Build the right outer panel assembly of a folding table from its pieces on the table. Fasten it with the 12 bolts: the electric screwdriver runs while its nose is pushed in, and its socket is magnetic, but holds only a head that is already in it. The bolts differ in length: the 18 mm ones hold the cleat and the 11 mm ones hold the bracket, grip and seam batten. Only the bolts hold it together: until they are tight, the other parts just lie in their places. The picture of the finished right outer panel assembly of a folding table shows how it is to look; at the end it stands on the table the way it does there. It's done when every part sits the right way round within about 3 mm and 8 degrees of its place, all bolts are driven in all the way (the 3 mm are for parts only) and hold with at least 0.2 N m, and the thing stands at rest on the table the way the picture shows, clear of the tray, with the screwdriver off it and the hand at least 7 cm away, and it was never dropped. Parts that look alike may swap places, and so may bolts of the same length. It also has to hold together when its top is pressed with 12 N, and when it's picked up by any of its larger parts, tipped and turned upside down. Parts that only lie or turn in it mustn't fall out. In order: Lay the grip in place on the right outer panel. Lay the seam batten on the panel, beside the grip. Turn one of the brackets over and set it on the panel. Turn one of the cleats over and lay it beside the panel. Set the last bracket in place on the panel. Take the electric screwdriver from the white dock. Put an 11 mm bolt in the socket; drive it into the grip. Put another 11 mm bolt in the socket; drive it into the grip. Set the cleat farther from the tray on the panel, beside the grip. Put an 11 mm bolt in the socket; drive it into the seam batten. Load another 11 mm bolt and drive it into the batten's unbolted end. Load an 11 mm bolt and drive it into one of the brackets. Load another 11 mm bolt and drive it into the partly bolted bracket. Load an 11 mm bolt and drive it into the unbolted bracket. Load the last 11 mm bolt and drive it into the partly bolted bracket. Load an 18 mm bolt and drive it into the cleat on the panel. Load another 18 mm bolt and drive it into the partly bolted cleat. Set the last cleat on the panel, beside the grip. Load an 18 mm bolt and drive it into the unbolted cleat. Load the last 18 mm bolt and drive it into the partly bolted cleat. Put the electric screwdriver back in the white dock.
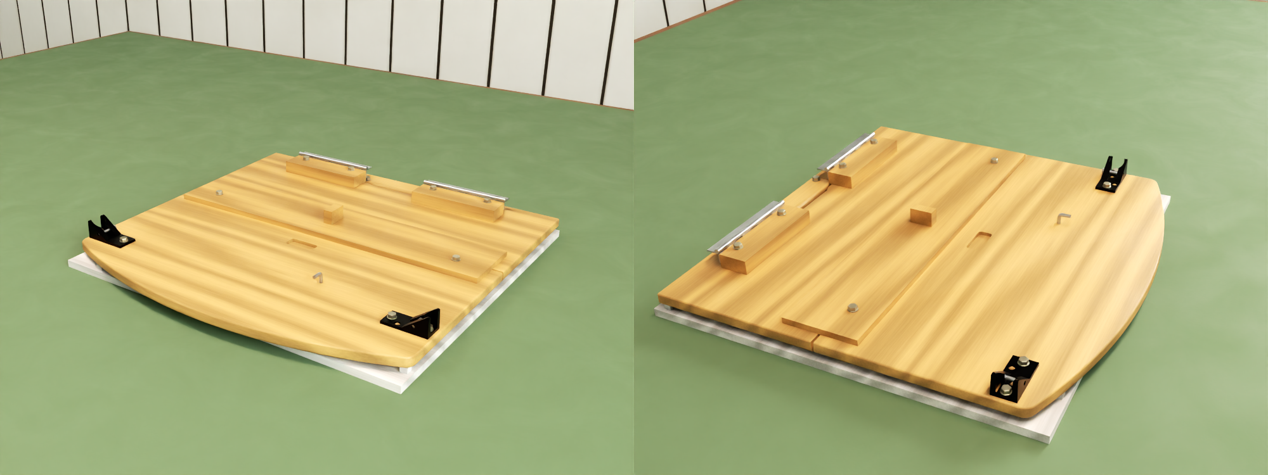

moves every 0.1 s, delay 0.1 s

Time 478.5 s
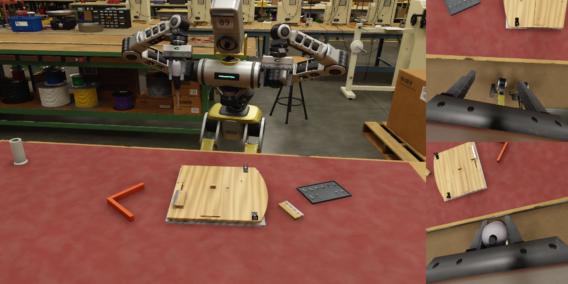C525 R467585577496590457400500509033e412565634 L561594571494598480403500526089e626572603

R493499504 L494500498e496495498 B500500564
R492499504500502500500 L492500496500502500500 B500500556
R490499505500503500500 L490500495500503499500 B500500549
R487499505500504500500 L489500494500504499500 B500500540
R486499505500504500500 L487500493500504500500 B500500531
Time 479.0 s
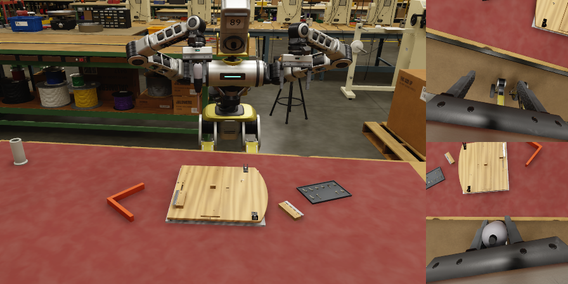C525 R487585568504590457401500489033e422565611 L580594581499598479400500506089e637570626

R485499506500504500500 L486500492500504500500 B500500521
R484500506500504500500 L486500491500504500500 B500500511
R483499506500504500500 L486500491500504500500 B503500502
R485499506500504500500 L487500492500504500500 B512500498
R489499504500503500500 L489500494500503500500 B525500497
